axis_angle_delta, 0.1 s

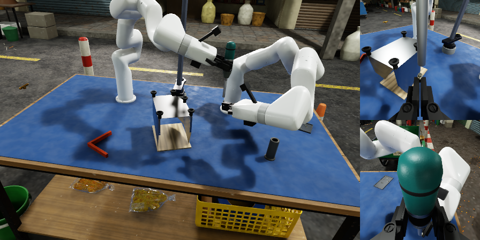R 472 239 418, 0 94 -34, 100 0 0, 34. L 490 273 249, -59 -78 -22, -80 60 0, 2. Camera 1356 196 705, -84 -11 -53, -15 99 4

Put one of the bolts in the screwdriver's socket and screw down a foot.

right position: 0.0 0.0 0.1; rotation: 0.95 -0.28 -0.12 0.1; gripper: 2.4
left position: -0.2 -0.3 0.2; rotation: 0.30 -0.46 0.84 0.1; gripper: 0.0
